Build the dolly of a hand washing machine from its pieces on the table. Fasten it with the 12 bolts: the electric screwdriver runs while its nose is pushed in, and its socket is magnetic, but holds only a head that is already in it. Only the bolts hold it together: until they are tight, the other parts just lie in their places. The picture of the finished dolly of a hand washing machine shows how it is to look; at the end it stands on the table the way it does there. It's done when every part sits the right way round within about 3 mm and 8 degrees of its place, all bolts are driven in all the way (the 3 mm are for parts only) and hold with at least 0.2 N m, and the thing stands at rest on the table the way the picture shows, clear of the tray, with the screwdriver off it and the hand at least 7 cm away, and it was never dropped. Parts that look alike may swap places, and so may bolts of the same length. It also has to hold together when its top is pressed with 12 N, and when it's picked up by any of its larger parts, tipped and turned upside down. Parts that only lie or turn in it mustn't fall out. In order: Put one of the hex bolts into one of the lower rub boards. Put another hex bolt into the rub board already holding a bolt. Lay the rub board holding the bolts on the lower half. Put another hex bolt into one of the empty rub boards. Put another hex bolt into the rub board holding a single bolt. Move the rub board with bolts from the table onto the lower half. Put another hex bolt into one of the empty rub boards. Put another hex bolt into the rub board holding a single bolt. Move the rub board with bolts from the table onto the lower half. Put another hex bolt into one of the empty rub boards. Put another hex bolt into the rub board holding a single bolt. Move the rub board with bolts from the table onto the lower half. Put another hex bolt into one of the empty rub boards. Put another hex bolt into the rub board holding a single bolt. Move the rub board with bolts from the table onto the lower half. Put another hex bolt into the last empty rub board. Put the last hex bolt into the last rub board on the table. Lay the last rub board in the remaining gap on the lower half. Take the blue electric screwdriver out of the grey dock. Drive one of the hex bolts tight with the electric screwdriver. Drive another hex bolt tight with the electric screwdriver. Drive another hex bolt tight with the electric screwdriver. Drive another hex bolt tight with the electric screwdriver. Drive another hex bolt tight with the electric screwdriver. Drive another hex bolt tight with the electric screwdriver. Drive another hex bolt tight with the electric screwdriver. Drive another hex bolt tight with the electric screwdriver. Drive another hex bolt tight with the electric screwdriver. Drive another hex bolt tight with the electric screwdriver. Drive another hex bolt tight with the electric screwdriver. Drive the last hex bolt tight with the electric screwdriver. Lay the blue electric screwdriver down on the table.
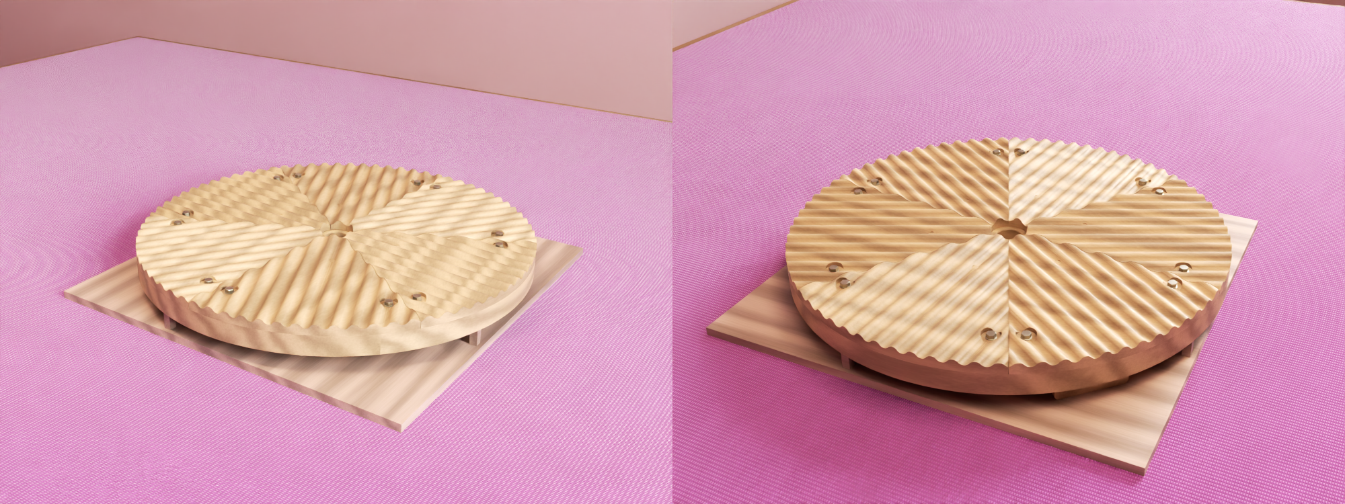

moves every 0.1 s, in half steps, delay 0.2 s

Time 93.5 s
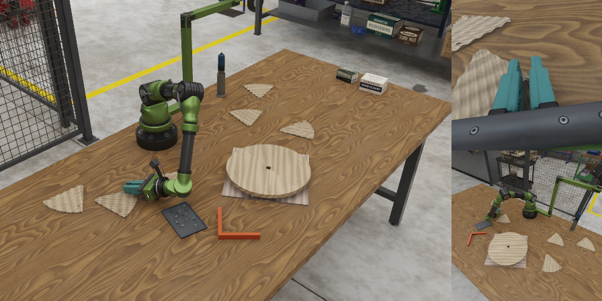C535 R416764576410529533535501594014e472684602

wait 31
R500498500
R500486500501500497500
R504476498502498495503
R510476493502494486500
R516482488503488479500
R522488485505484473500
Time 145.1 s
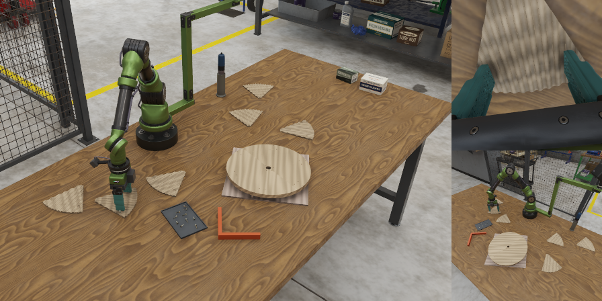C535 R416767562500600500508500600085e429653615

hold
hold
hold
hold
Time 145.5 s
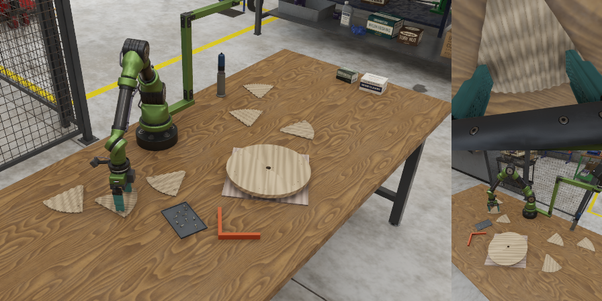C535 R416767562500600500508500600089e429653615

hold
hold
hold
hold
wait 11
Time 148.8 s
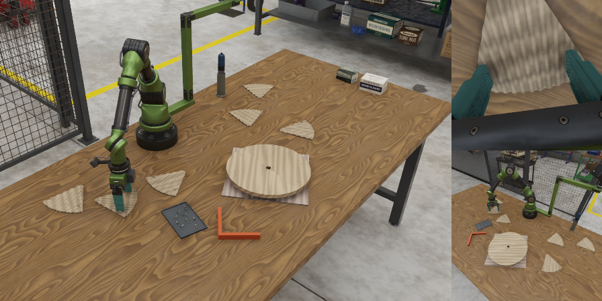C535 R416767562500600500508500600089e429653615

hold
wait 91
R500498500
R502484499
R507468501
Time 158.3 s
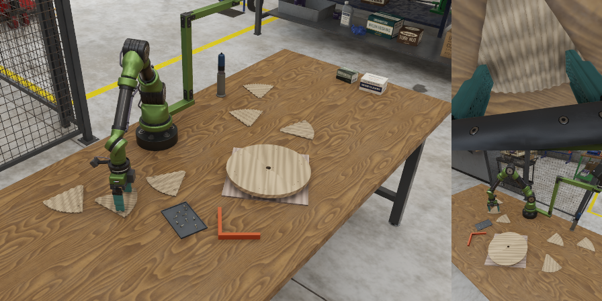C535 R416767562500600500508500600089e429653615

R528462507500496500500
R552464513500490500500
R572472517500486500500
R583482517500486500500
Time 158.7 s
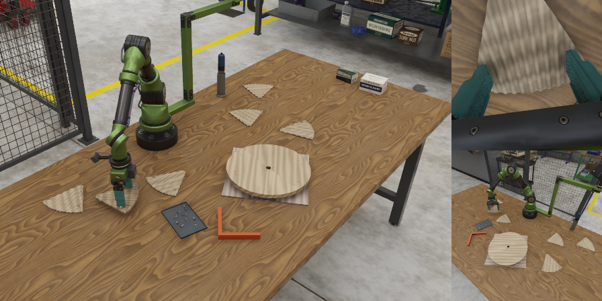C535 R420760563500600500506500600089e432649620

R589486521500486500500
R587488521500486500500
R588488523500486500500
R588488523502486499500
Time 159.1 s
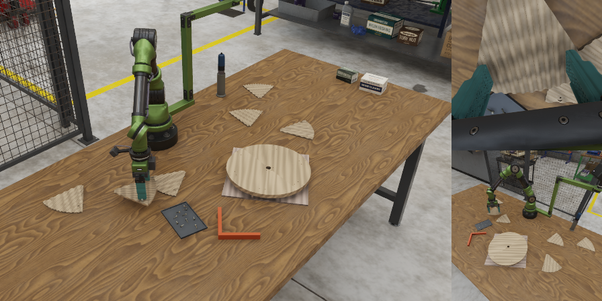C535 R438756567500600500495500600089e438646626

R586488524502486499500
R587490526500486500500
R586492529500486500500
R586492529499486498500
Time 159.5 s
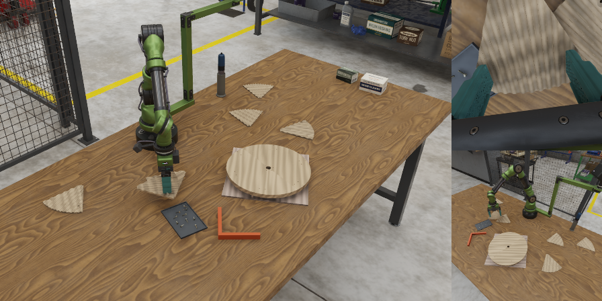C535 R457754572500600500485500599089e443645629

R587490530499488498500
R586492533500486500500
R584494534500486500500
R583496537502486499500
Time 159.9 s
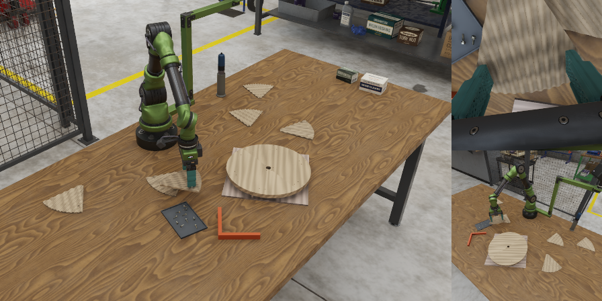C535 R476752579500600500475500597089e448645632

R582494539502486499500
R582494539500486500500
R583496537500486500500
R583498537499486498500
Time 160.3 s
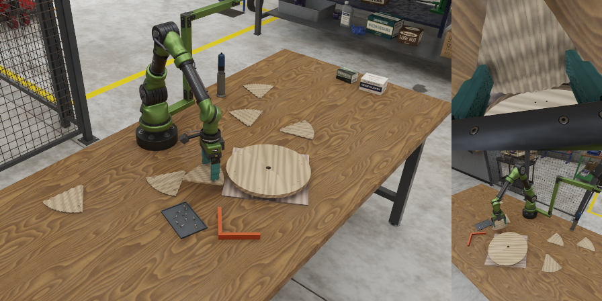C535 R494751587500600501465499594089e454646633

R581498537499486498500
R582496539500486500500
R581498542500486500500
R580498545500486500500
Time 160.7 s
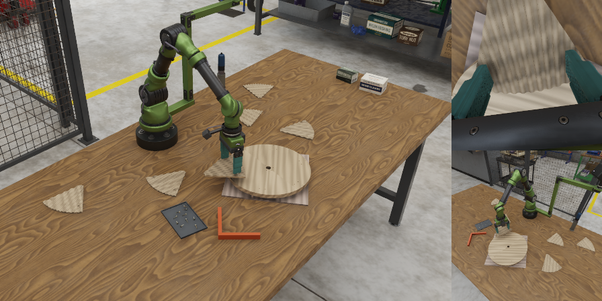C535 R512750595500600500455500589089e461649633

R578498545500486500500
R576498546502488499500
R575500549501486497500
R576500551499486498500
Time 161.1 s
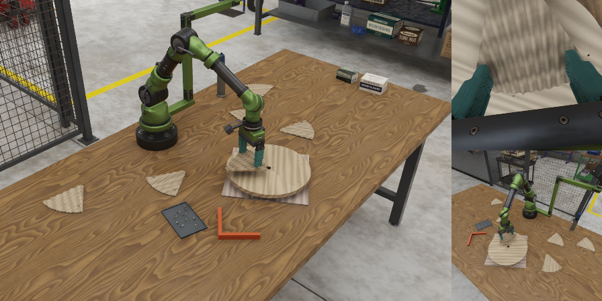C535 R529750604499600500446499584089e470653633

R577500552500486500500
R577500552500486500500
R575502553499486498500
R574502554499486498500
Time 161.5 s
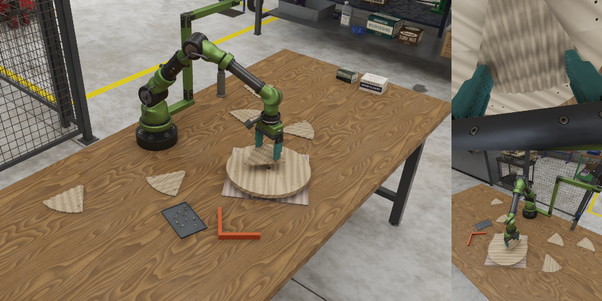C535 R545750615499600501438499578089e480659636

R569502550500488500500
R559504541500490500500
R539512526500492500500
R522520514499494498500
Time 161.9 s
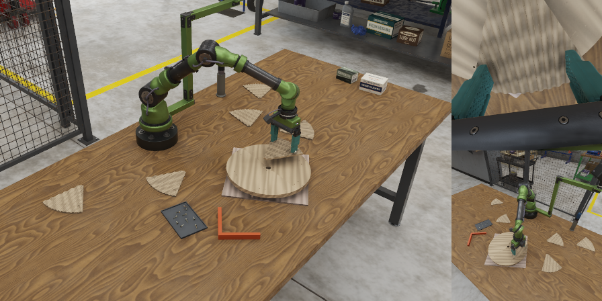C535 R561750626499600500430499572089e490667639

R509516505
hold
R500500500502500499500
hold
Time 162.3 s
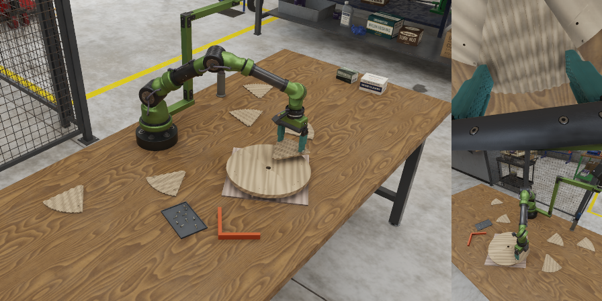C535 R565753629500600500428500569089e492670640

hold
hold
hold
hold
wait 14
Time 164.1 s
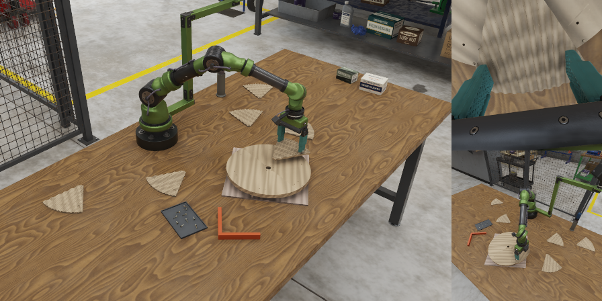C535 R565753629500600501428500569089e492670639

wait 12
R493500490498500501500
R487502477497500503500
R486506474497500503500
R489512481
R493514490498498501500
R498514496
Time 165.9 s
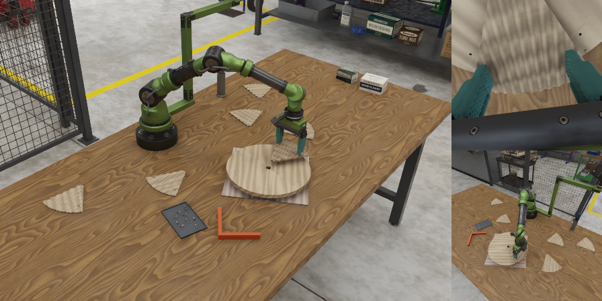C535 R563754625499600499428500569089e491670638

R500512500
R500508500
R500506500
R500506500
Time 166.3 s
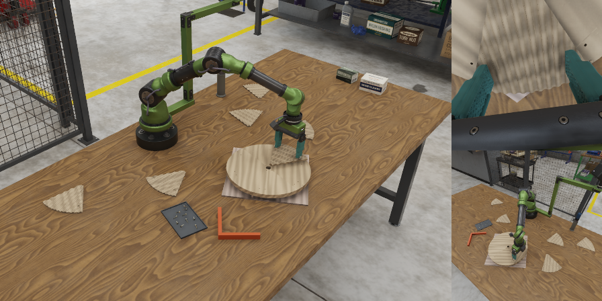C535 R562757624498600498427500569088e492671638

hold
R500504500
R500504500
hold
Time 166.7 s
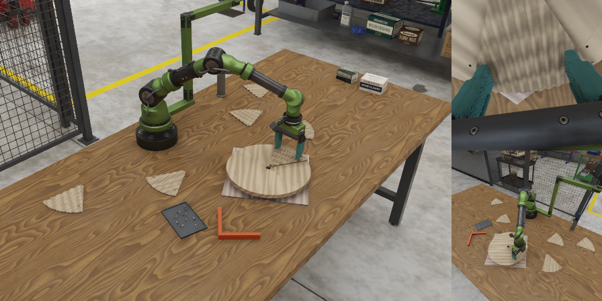C535 R562758624498600498427500569088e492671638

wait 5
R500502500500500500491
R500500500
R500500500500500500481
R500498500
hold
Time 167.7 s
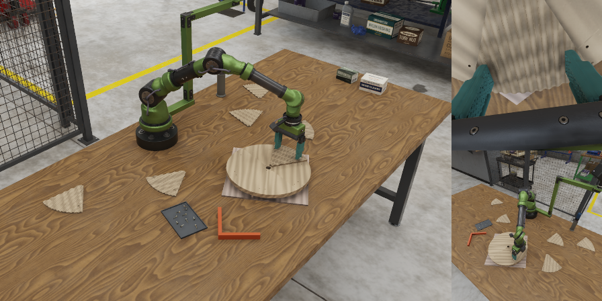C535 R562758624498600498427500569086e492671638

hold
hold
hold
hold
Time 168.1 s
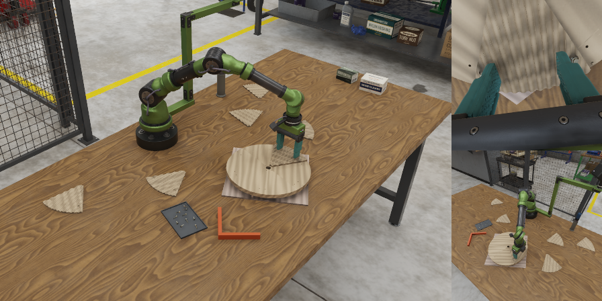C535 R562758624498600498427500569069e492671638

hold
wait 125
R500498500
R499484498500502500500
R497468495500506500460
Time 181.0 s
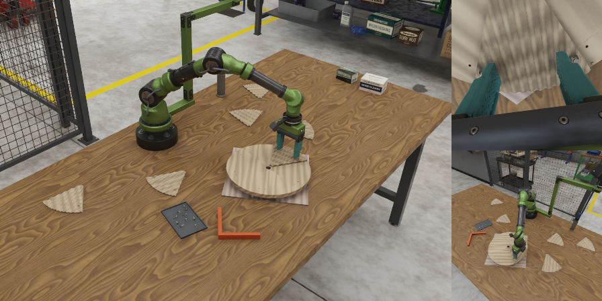C535 R562758624498600498427500569069e492671638

R485464476500516500460
R469470457500526500460
R460476441500534500500
R456480432499538498460
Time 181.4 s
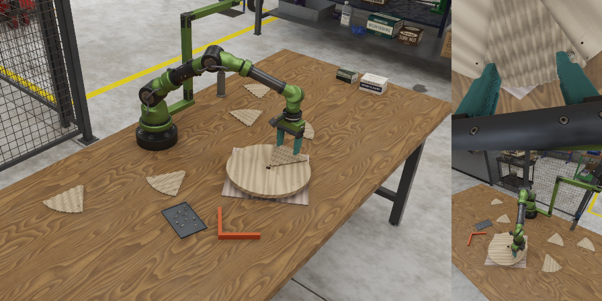C535 R560752620499600498433500574069e488667637

R453482431501538497462
R453482431499538498500
R452484434500538500500
R452488434500538500500
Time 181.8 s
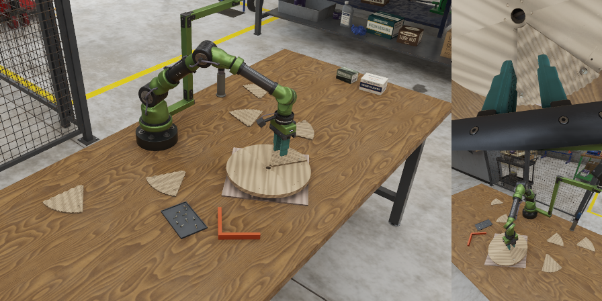C535 R550747606500600499456501590015e482662633

R449492433499538498500
R447494434499538498500
R447496434499536498500
R446500435500536500500
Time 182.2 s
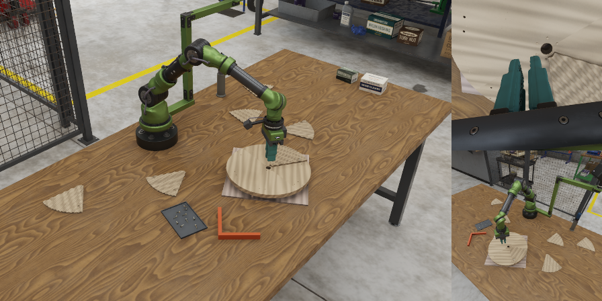C535 R539745592500600499484501599011e476659629

R445502433500538500500
R443504434499538498500
R444506436499538498500
R444508436499538498500
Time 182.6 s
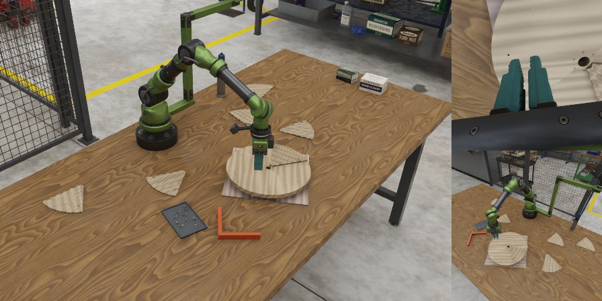C535 R527745578501600499512501599011e472658625

R446510437499538498500
R445512437499538498500
R444514440499538498500
R441514439499538498500
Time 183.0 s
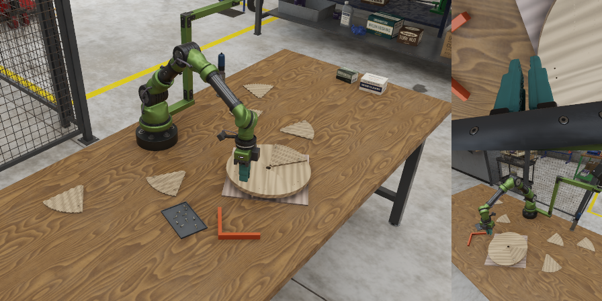C535 R515747564502600498539501592011e468660620

R441516439499538498500
R442520441499538498500
R441524444499536498500
R442526445499536498500
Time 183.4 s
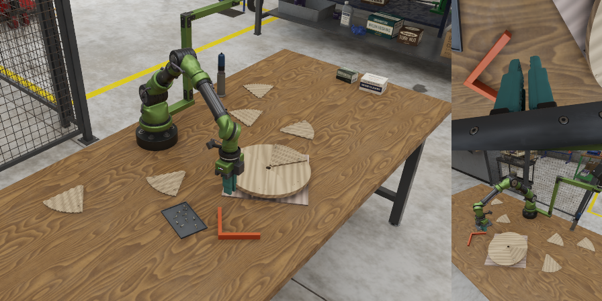C535 R503750551502600497564501577011e466663614

R442528445499538498500
R442526445499538498500
R447524452499534498500
R457522460499528498500
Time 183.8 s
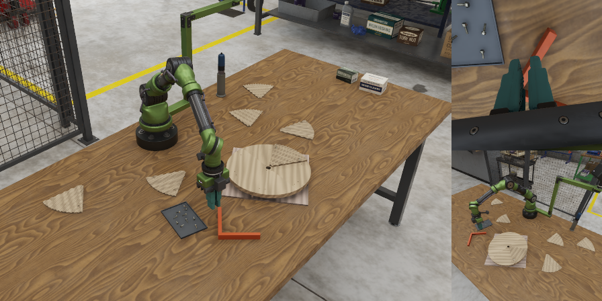C535 R490756539503600496583500556011e463668607

R468518469500520500500
R477512478500514500500
R488506488500508500500
hold
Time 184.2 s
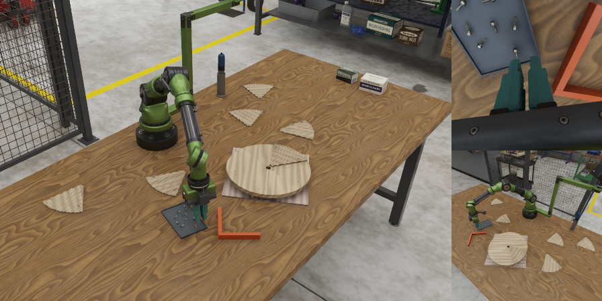C535 R481760531502600496592499539011e461673602

hold
hold
hold
hold
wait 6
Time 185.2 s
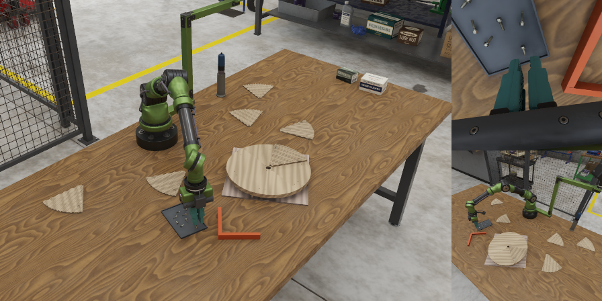C535 R480761530502600496593499537011e461673602

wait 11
R495508509
R491516519
R489520523
R490522522
R492520517
R497518508
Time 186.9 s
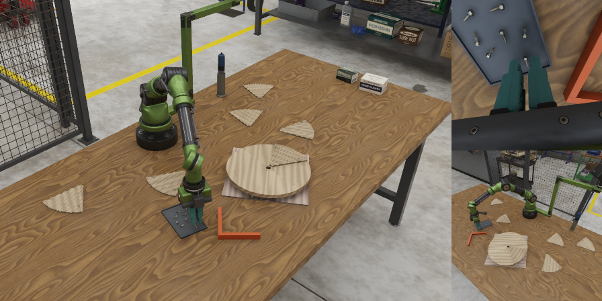C535 R478764534502600496593499537011e460670604

R499514503
R498512501
R500508500
R500506500
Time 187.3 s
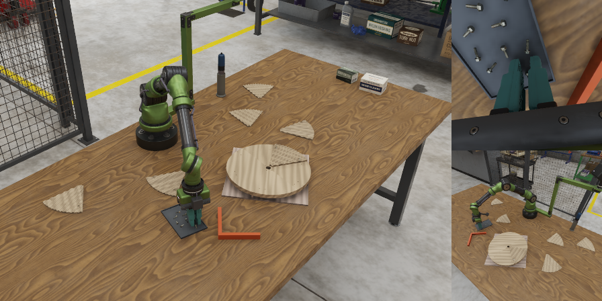C535 R478768536502600496593499537011e460671603

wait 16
R500500500500500500497
hold
hold
hold
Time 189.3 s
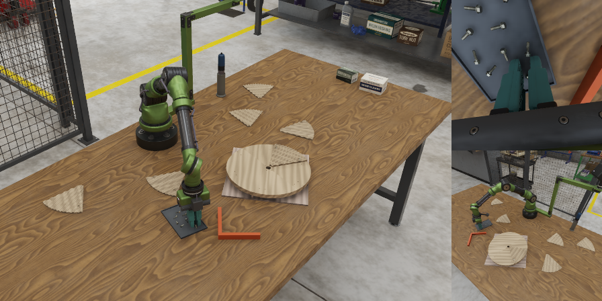C535 R478768536502600496593499537011e460671603

R500500500499500498497
hold
hold
hold
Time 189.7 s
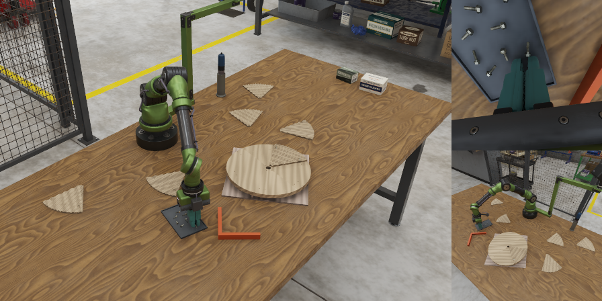C535 R478768536503600496593499537007e460671603

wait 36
R500494500
R501478502
R508466516504498498500
R522468547511492495500
R537472575516488492500
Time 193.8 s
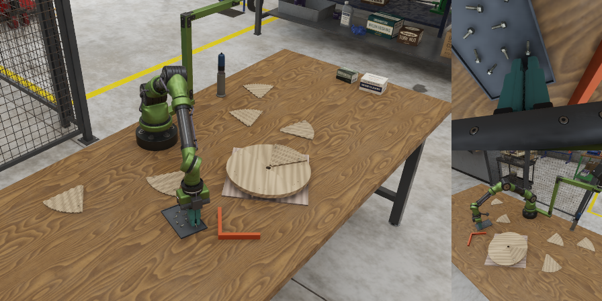C535 R478765536503600496593499537007e459669605

R545476594520488491500
R547476602523488492500
R545478603524488495500
R543478603523486498500
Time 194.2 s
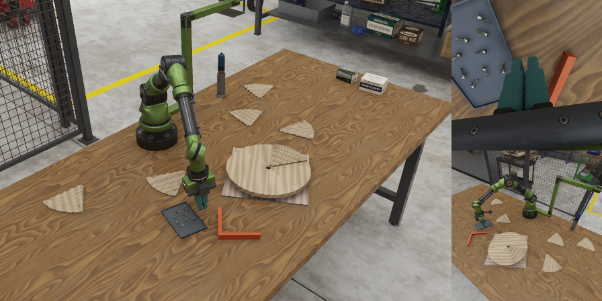C535 R486759553509599508589488544007e459661612

R542478604523486498500
R538480606524486500500
R536482607525486502500e516486530
R534482608524486504500
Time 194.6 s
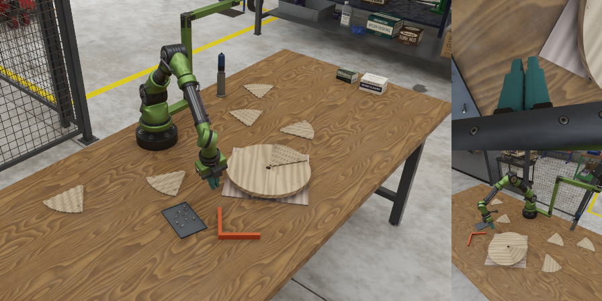C535 R495755575509596526584479550007e460656619

R531486609523486507500
R525490612524484509500
R521490612523484511500
R518492611522484514500
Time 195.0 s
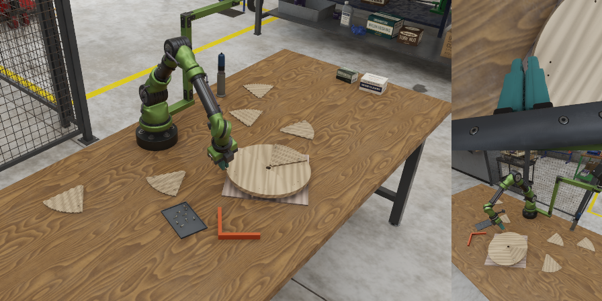C535 R502751599502590543579473554007e463653625

R515496610522484514500
R514498610520484515500
R513498609519484518500
R511498610517484518500
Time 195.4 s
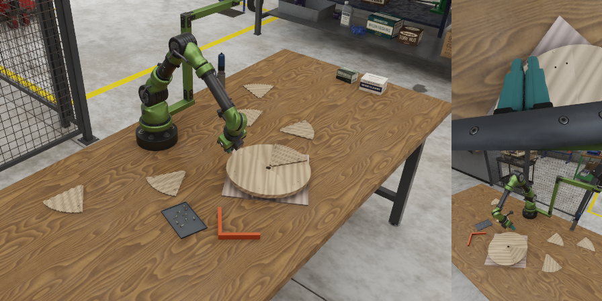C535 R506750623487582556575471559007e468653630

R508500609516482519500
R506502608515482522500
R505502606513482523500
R503504607511482524500
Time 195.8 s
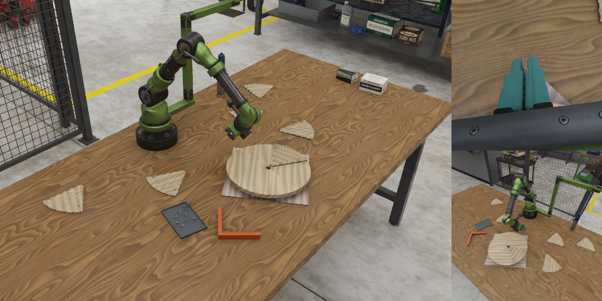C535 R508750646468571563571474565007e475656634

R501508607509482524500
R499510606507480525500
R497512603505480526500
R496514601504480527500
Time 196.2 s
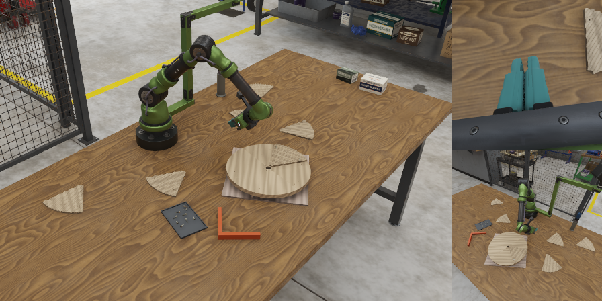C535 R509751670448559562565481573007e486663640

R495514599502478528500
R493514594501478526500
R493514585499482522500
R494514569499486516500
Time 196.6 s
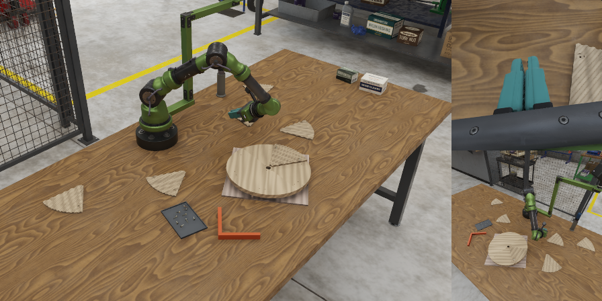C535 R508754691427544552555492583007e498674650

R496510548499490512500
R496506530500494509500
R498504514
hold
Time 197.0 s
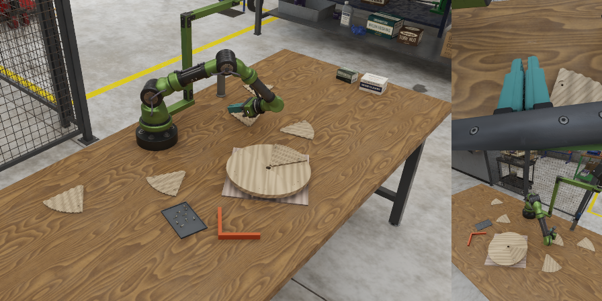C535 R507756705417535544547499588007e503682658

hold
hold
hold
hold
hold
